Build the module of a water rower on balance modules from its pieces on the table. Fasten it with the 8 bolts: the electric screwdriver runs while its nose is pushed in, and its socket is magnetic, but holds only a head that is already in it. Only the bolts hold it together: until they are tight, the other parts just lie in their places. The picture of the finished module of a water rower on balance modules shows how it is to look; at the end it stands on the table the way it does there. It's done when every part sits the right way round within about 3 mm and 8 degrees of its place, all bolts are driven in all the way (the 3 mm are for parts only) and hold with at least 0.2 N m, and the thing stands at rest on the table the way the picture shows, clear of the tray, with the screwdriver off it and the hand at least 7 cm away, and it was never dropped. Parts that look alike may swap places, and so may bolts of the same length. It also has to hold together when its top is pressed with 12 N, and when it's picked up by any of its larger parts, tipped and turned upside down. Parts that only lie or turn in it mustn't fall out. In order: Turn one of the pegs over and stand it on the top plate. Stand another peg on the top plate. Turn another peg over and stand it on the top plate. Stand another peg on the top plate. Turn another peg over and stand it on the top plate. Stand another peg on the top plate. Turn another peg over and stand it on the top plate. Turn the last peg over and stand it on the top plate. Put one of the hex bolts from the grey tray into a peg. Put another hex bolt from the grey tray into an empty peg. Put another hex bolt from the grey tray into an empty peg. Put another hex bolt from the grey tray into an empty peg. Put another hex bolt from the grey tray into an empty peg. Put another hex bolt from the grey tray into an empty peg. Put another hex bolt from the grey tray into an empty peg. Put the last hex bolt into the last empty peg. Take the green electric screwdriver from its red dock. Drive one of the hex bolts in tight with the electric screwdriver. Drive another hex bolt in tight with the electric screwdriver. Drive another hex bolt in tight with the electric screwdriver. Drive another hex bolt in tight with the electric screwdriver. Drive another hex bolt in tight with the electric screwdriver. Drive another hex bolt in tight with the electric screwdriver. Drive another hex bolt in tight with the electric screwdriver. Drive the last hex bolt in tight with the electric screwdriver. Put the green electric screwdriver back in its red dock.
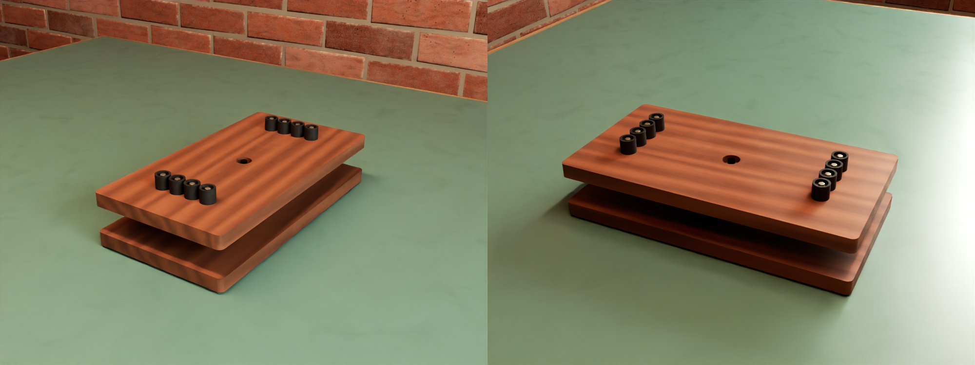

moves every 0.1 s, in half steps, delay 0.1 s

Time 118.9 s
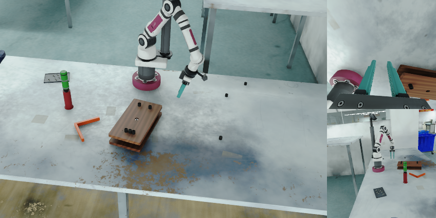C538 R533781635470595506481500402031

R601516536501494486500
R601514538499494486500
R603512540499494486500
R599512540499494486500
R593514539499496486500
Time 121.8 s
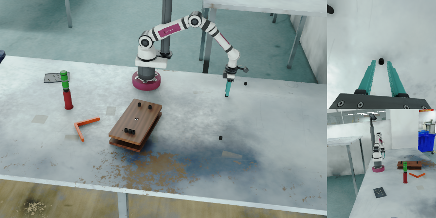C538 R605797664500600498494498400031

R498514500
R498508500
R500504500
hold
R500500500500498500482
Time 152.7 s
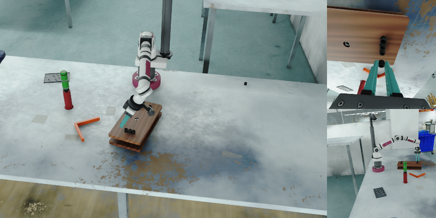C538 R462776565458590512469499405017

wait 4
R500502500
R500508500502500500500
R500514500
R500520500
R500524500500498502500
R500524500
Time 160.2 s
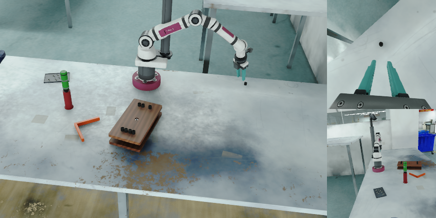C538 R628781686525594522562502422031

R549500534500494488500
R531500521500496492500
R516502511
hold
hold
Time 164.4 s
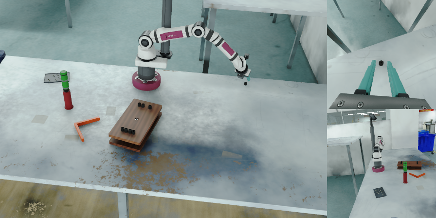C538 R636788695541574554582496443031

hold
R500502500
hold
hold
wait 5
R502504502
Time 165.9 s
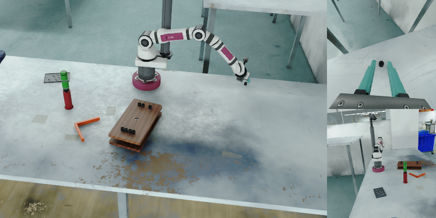C538 R637793696543571556582496443031

R504524504
R502516502
R500510500
hold
hold
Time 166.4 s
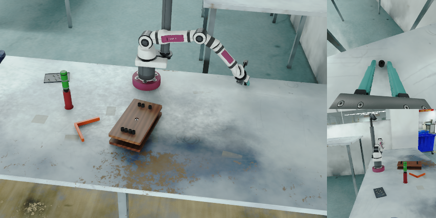C538 R638798697543571556582496443031

R500500500500500500482
hold
hold
hold
R500500500500500500494
hold
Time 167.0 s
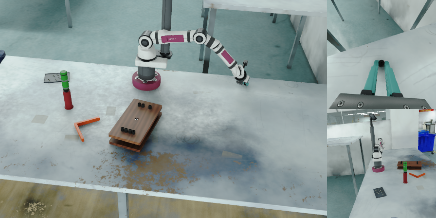C538 R638798697543571556582496443017

R500500500500500500494
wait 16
R500496500
R498490498
R492482494498500502500
R484478489496500504500
R469476477494502510500
R453478462491502516500
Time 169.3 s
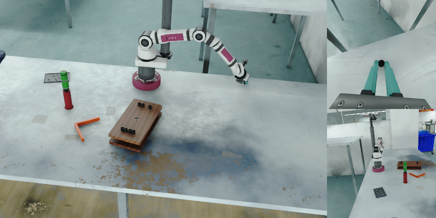C538 R636795696542572555582496442017

R434484450487504522500
R416492441483504525500
R406498437483504527500
R406498433481504527500
R406496433481506527500
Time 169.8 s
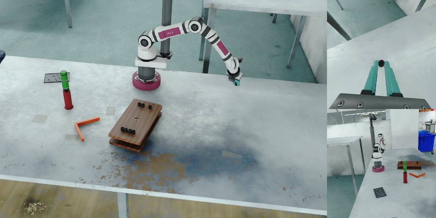C538 R621791685533582546579502439017

R408494431481506527500
R410494433481506527500
R408492433481506527500
R406490433481506527500
R406488433481506527500
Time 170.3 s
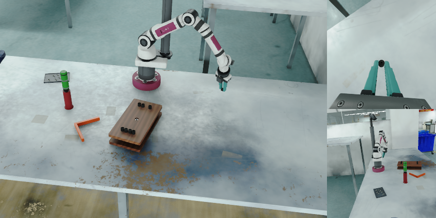C538 R594790665515595529574509433017

R406488433481506525500
R408490431479506525500
R408488433479508525500
R406486437479508525500
R408484441479506525500
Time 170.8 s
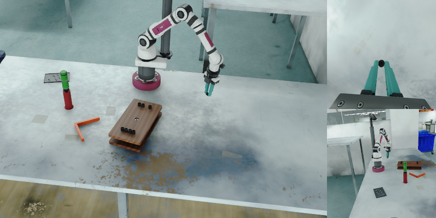C538 R570787648496599513567512427017

R412484443481506525500
R412484441481506525500
R410484439479508525500
R408484435479508523500
R404484435479508523500
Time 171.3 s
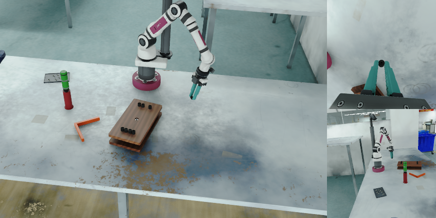C538 R547783633477597498560512421017

R404484435479506525500
R406486433477506525500
R406486433477506525500
R404486435477508523500
R406488437479508523500
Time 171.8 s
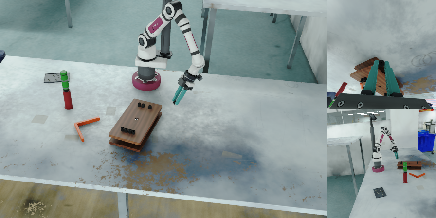C538 R525780617461591485553509416017

R408490437479506523500
R412494441479506523500
R416500447481506521500
R430508455483504517500
R443512462488504514500
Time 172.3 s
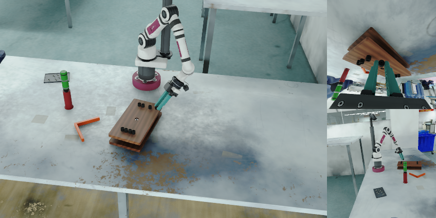C538 R499778600442577473545503411017

R463516475492502510500
R481518485
R492518494496500502500
R496514498
R498508500
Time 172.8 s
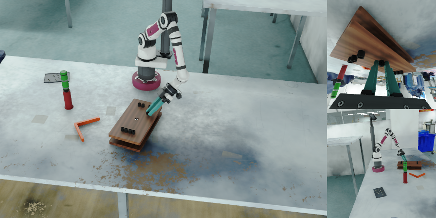C538 R490782594436571470543501410017

hold
R500502500
hold
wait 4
R500500500500500500514
hold
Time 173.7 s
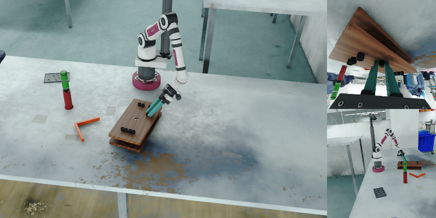C538 R489783594436571469543500410017

hold
hold
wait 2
R500500500502500498500
R500498500504500492500
R498496500507500484500
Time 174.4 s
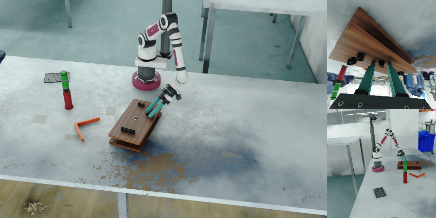C538 R489783594436571470543501410031

R498494502513500472500
R498496502520500459500
R500498502524500447500
R502498502526500441500
R502498502526500439500
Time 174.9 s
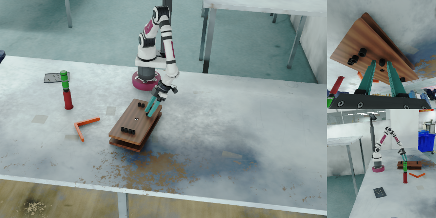C538 R490782595456587479544500410031

R502498500526500439500
R504498498526500437500
R506498498526500437500
R506498498526500437500
R506500498524500437500
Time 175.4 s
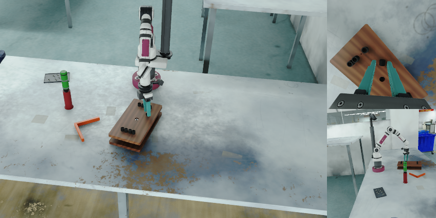C538 R491782596507600501542498409031

R504500500524498437500
R504500500526498437500
R502500500526500437500
R500500502524500441500
R500500502522500449500
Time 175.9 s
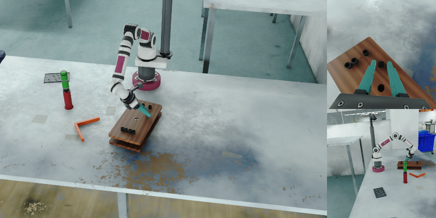C538 R493780596559578523541496409031

R500502502520500459500
R500504502513500470500
R502504502509500482500
R502502500
hold
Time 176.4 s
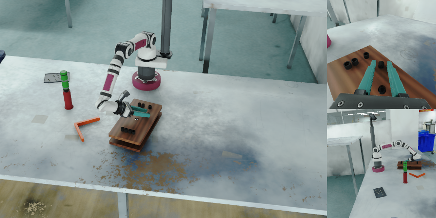C538 R493779596583546533539496408031

hold
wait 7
R500502500
hold
R500504500500498498500
R500506502
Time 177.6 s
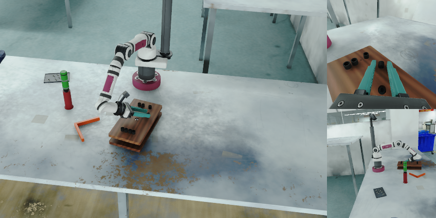C538 R493780596583544533539496408031

hold
R500502500
hold
R500502500498500500482
hold
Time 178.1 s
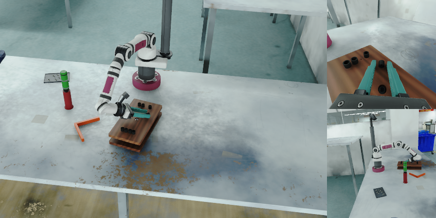C538 R493781596583543534540496408031

hold
hold
hold
R500500500500500500494
R500500500500500500493
R500500500500500500504
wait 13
R500496500
R500490500500500502500
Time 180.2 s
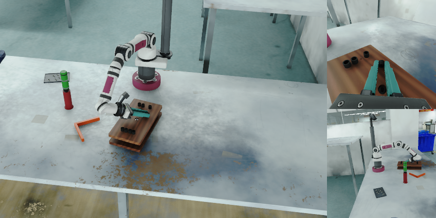C538 R493781596583544534540495408017

R500484500502502508500
R500480502503504516500
R500480506503506528500
R498482510504510542500
R496488512504514554500
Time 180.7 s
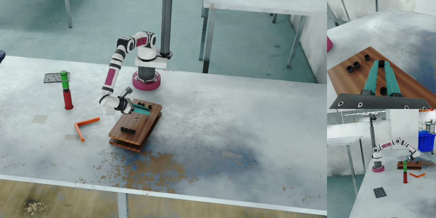C538 R493777597577556531536502407017

R494490512504516560500
R493492516504518564500
R493492518502518564500
R493494520500518564500
R493494520500520564500
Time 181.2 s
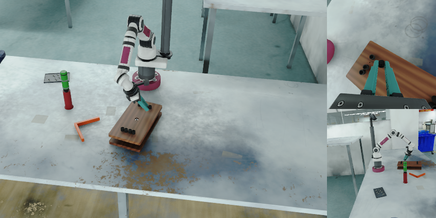C538 R491775601541588523514518403017

R493496522498522564500
R493498526496522566500
R495500528494524566500
R497500530492524564500
R499502528492520556500
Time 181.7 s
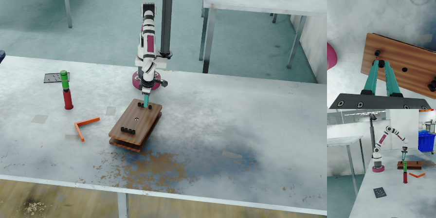C538 R490775607489598515484513402017

R501504526492518548500
R501504520495514534500
R501502514495510522500
R502502508
R500502504500502504500
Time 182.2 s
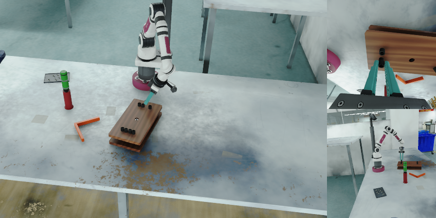C538 R489776612459590512470500405017

R500500502
hold
hold
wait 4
R500502500
R500506500
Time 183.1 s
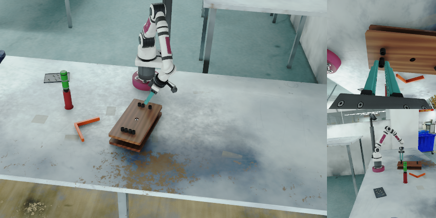C538 R489776612459590513470500405017

R500512500
R500516498
R500520498
R500524500
R500522500
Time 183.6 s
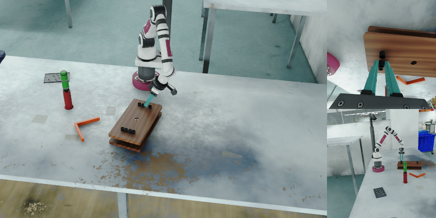C538 R489780612459590513470500405017

R500516500
R500512500
hold
R500502500
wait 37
R500502500500500500514
R500502500500500500510
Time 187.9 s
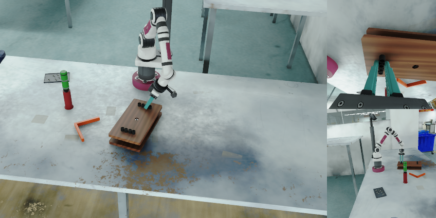C538 R489784612459590513470500405017

hold
hold
hold
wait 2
R500496500
R498492500
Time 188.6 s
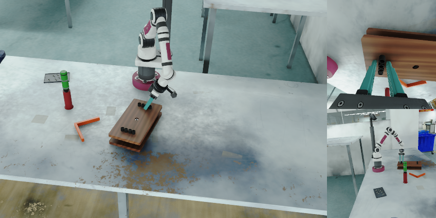C538 R489784612459590513470500405027

R496482500
R494472502
R486468509500498500500
R471468521500498498484
R451474532502498496500
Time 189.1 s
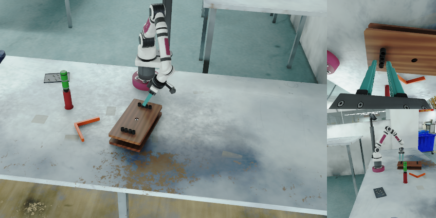C538 R487778613459590512471499404027

R432480544502496496500
R418486549502494494500
R410492551502494494500
R406496553502496494500
R408496555502496496500
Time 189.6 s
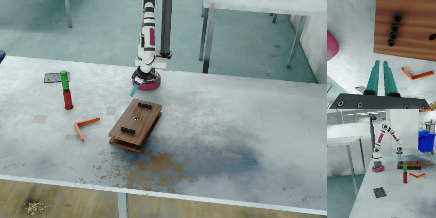C538 R468774625464593511475502403011

R410494555502494496500
R414494555502494496500
R414494555502494496500
R414494553502494498500
R416496553500494500500
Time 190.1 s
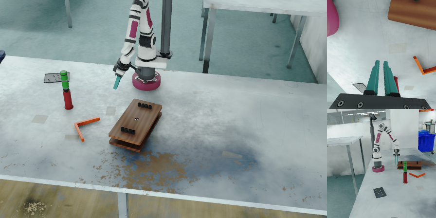C538 R445773639470595510480504402011

R418498555500494500500
R416498557500494500500
R414498557500494500500
R412500559500494502500
R412500563
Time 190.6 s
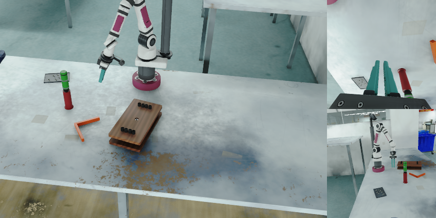C538 R423773653472596507486503401011

R412500561500496504500
R412500557500494504500
R412498559500494506500
R414496565500494506500
R414496567500494508500
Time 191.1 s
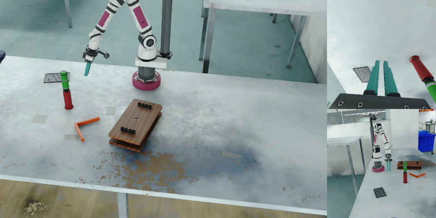C538 R401773669470595504490501400011

R410498565500494508500
R410500563502494508500
R410502561502494508500
R410504563500496510500
R410504567500496510500
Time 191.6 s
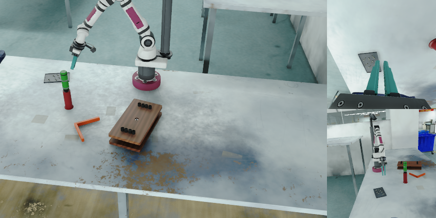C538 R378773685465594501496499400011

R420502561502496510500
R432500552502496508500
R451500538500496506500
R467498527500498506500
R482496513
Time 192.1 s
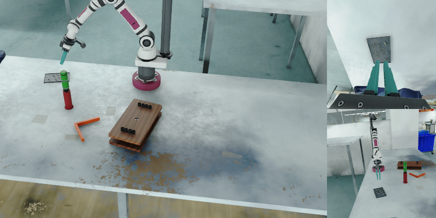C538 R361774698460592499500499400011

hold
hold
hold
hold
hold
hold
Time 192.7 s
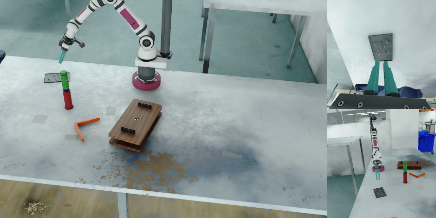C538 R360773699459591499500499400011

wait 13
R500502500
R500504502498506498500
R502508502496514496500
R506514504492528492500
R510522506488540488500
R512528508487550486500
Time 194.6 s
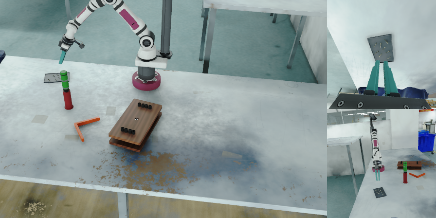C538 R361775699462592501489496401011

R512534508485558483500
R514536509485562483500
R514536509487564484500
R516534507487564484500
R516534507487566484500
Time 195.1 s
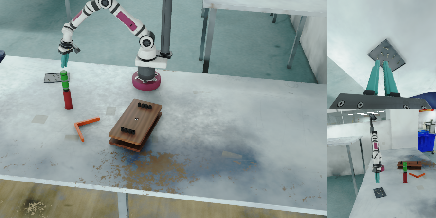C538 R365784701477597504440489420011

R516534507489564484500
R514532505489560484500
R512528504491552486500
R510524504492542488500
R508516502494530492500
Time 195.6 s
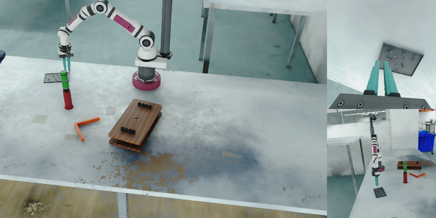C538 R370792701493600502406494465011

R504510502496518496500
R502506500500508498500
R500502500500502500500
hold
hold
